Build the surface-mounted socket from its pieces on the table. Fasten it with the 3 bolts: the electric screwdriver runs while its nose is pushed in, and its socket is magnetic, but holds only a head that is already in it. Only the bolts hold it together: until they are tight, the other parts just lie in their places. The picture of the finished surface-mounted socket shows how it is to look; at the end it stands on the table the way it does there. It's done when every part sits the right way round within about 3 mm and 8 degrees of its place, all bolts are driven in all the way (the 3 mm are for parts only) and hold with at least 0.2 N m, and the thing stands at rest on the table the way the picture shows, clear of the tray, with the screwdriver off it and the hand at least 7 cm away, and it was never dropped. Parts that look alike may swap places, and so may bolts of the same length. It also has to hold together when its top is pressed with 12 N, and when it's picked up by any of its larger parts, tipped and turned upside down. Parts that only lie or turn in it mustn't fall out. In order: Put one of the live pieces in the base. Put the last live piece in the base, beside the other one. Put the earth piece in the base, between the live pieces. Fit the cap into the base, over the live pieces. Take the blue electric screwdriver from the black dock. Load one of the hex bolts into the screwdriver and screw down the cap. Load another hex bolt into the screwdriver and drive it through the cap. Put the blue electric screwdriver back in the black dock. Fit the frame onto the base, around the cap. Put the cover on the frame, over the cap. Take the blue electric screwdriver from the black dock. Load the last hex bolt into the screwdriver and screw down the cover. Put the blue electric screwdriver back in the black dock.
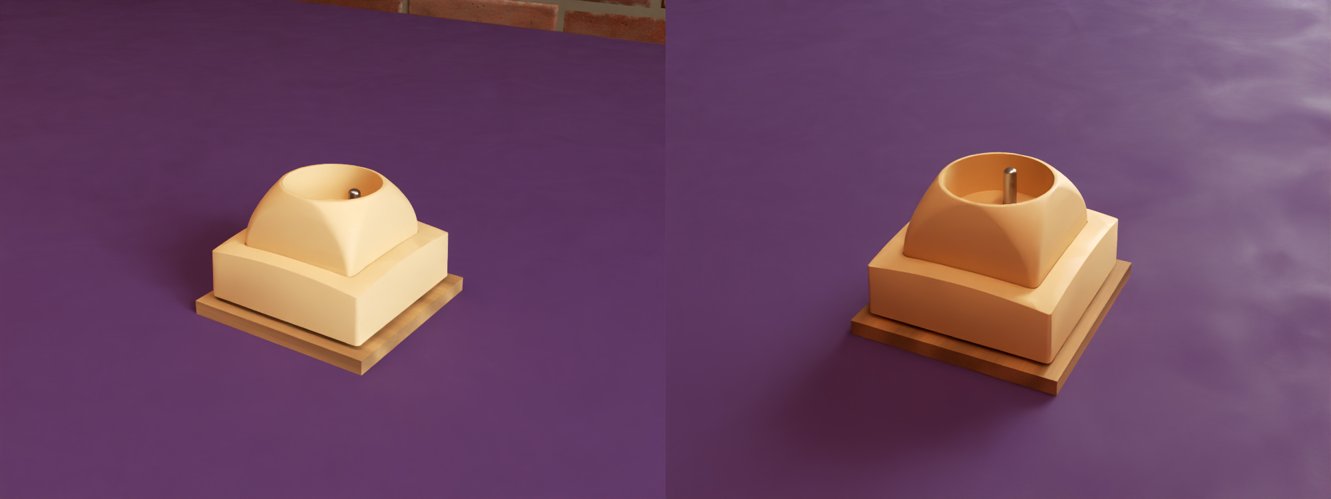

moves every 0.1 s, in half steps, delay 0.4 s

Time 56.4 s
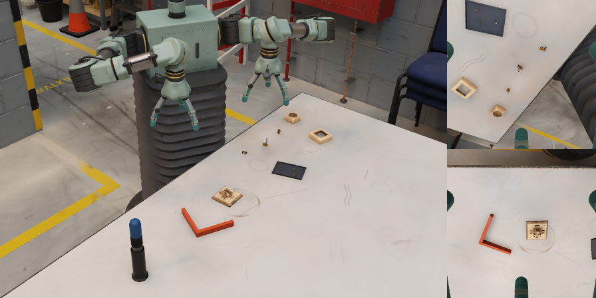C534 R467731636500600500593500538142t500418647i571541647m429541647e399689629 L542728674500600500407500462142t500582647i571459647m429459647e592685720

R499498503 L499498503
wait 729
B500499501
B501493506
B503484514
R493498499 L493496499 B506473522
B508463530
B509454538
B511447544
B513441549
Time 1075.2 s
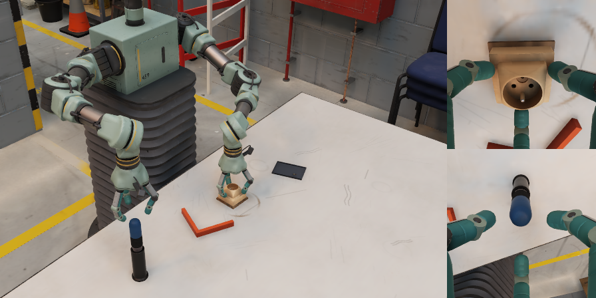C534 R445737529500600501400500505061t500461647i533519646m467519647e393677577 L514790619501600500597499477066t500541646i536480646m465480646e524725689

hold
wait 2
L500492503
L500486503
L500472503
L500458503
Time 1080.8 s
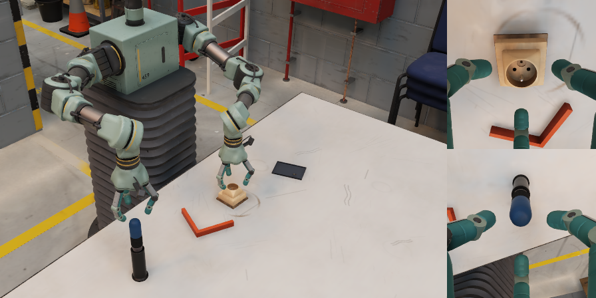C534 R445737529500600501400500505061t500461647i533519646m467519647e393677577 L514780619501600500597499477071t500544646i537479646m463478647e526718688

L500506503t500476491i474515486m526515486
L500510503501498502500t500483494i483510492m517510492
L500512503501498502500t500495501i493502501m506502501
L498514501t500516509i517488512m483488512
L500510503t500515506
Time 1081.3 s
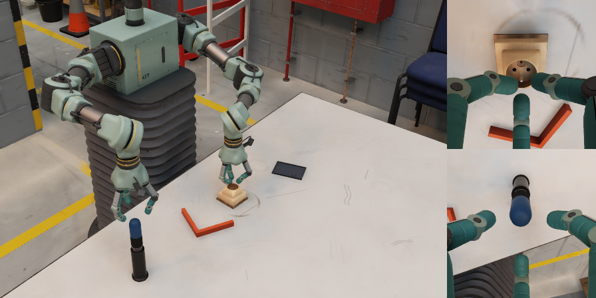C534 R445737529500600501400500505061t500461647i533519646m467519647e393677577 L514781618501600499598499479005t500515639i507496635m493496635e526719688

L500506503t500513505
L501502504t500504501
hold
hold
Lt500501501
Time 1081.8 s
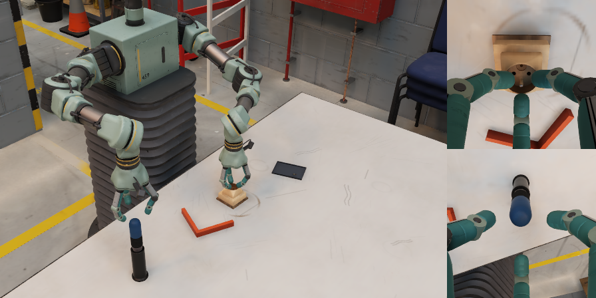C534 R445737529500600501400500505061t500461647i533519646m467519647e393677577 L514784618500600500598500480027t500523645i518490646m482490645e525721688

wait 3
L500498503
L500500503
L500502503
L498504504
L498504504
L500496503
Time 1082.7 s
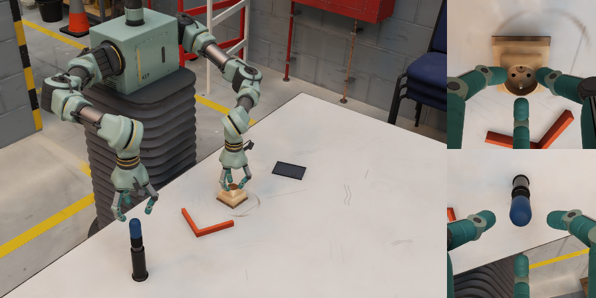C534 R445737529500600501400500505061t500461647i533519646m467519647e393677577 L514785618500600500598500480036t500526647i523487647m478487647e525721688

hold
Lt500501499
hold
hold
hold
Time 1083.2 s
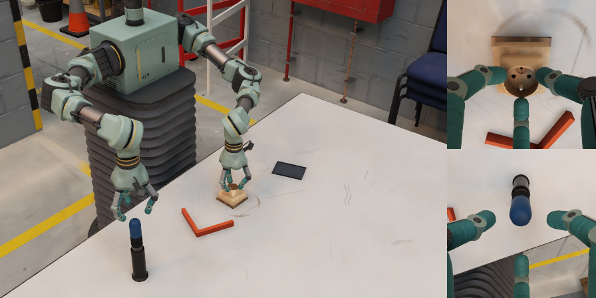C534 R445737529500600500400500505061t500461647i533519646m467519647e393677577 L514785618500600500598500480036t500526647i523487647m478487647e525722688

hold
Lt500499500
L497498502
hold
L495498504500498500500
L499498506500496500500
L498498507
hold
L497498505
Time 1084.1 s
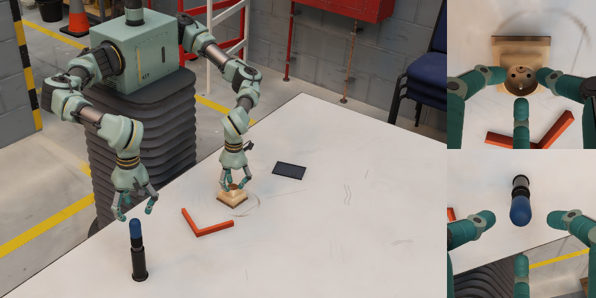C534 R445737529500600501400500505061t500461647i533519646m467519647e393677577 L514785618500600500598500480036t500526646i523487647m478487647e525721688

L495498504500502500500
L497498502500506500500t500500501
L497498500500508500500
L500498500500508500500
L501498502500508500500
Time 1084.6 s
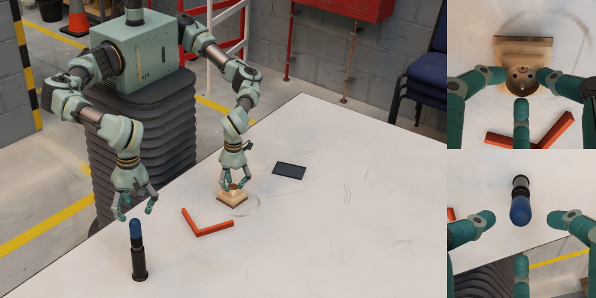C534 R445737529500600501400500505061t500461647i533519646m467519647e393677577 L513785619500600500598500482036t500526646i523487647m478487647e525722689

L502498503500504500500
L502498506500500500500
L502498506500496500500
L499498506500494500500
L497498505500492500500t500501500
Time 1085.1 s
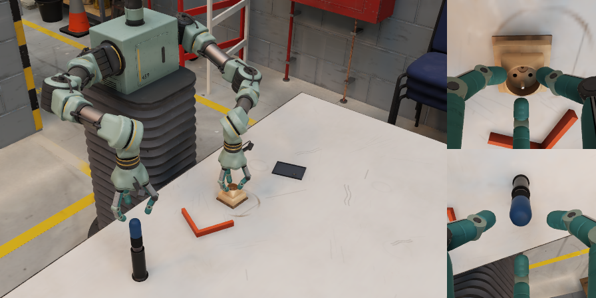C534 R445737529500600500400500505061t500461647i533519646m467519647e393677577 L513785618500600500597500477036t500526647i523487647m478487647e525721688

L495500504500492500500
L497500502498492501500t500501499
L498498501498496501500
L500498503500502500500
L500498503500506500500t500499500
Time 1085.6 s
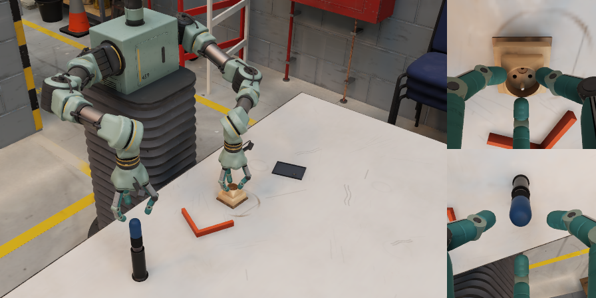C534 R445737529500600501400500505061t500461647i533519646m467519647e393677577 L513785619501600501598499479036t500526647i523487647m478487647e525721688

L500498503500506500500
L500496503
L500490503
L500482503t500505501i504497500m495497500
L500474503t500511500i508495499m491495500
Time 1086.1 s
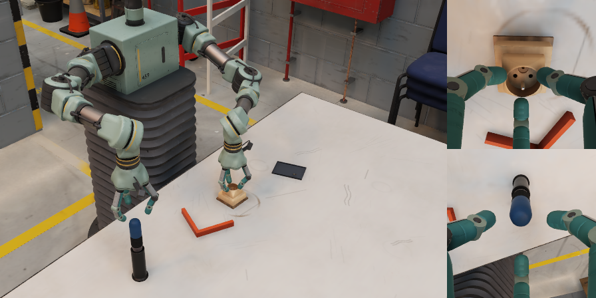C534 R445737529500600501400500505061t500461647i533519646m467519647e393677577 L513785619500600500598500481037t500527646i523487647m478487647e525721688

L500470503t500505500i504498500m496498500
L498470504t500509500i509495500m491495500
L498474504t500510500i510494500m490494500
L500482503
Lm494497500
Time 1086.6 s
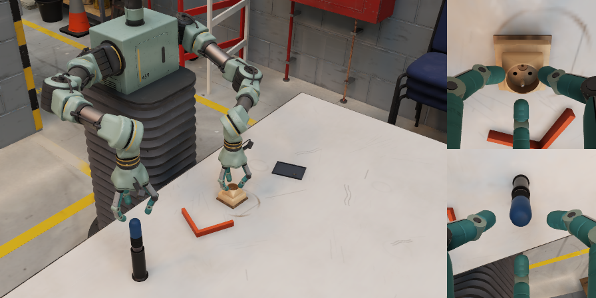C534 R445737529500600501400500505061t500461647i533519646m467519647e393677577 L513783618500600500598500479044t500531647i526485647m474485647e525720688

Li502499500
hold
hold
hold
hold
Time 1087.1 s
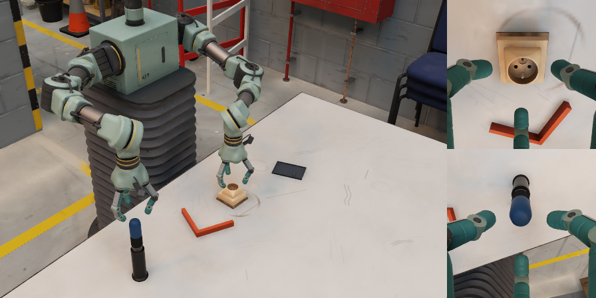C534 R445737529500600501400500505061t500461647i533519646m467519647e393677577 L513779618500600500598500479071t500543647i537478647m463478647e526717688

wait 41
Lt500498500i497502500m503502500
L500498503t500489498i486508497m514508497
L501502504t500480495i476514492m524514492
L501506504t500470490i465520484m535520484
L501510504t500476492i473516487m527515487
L501512504499500498500t500478491i477513487m523513487
L500514503t500489498i491505498m510505498
L500516503t500514509i516489512m484488512
L500514503t500516509
